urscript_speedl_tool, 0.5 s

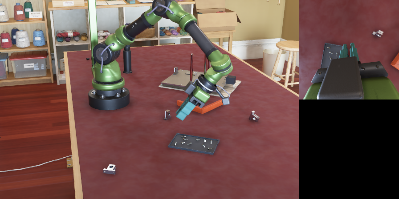R 101 545 1229, -58 81 7, 3 -7 100, 11. Camera 617, 0 37 93, 100 1 0

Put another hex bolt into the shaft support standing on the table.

speedl(in_tool([-0.041, -0.151, 0.014, 0.51, -0.34, -0.72]), a=5)
rq_move(225)
